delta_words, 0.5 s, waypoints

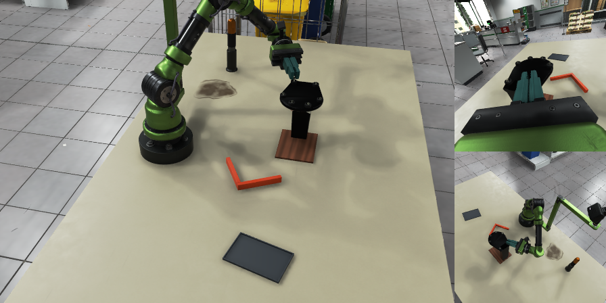R 198 672 1258, 17 17 -97, -98 -1 -17, 6. Camera 898, 0 61 79, 100 1 0

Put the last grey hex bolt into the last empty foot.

R down 1 near 1 tipnear 1 ccw 1 tipright 1 close 3
